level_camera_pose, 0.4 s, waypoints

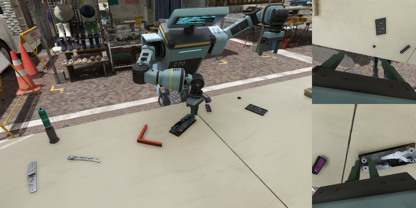R 206 601 853, 0 100 -1, -66 0 -75, 23. L 689 324 1108, 0 100 0, -95 0 -32, 110. Base. Camera 1413, -2 52 85, 100 3 0
R552650463500600499434500425023 L672581527500600500405500468110 B500500500

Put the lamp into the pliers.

R558635471501600498422500438033
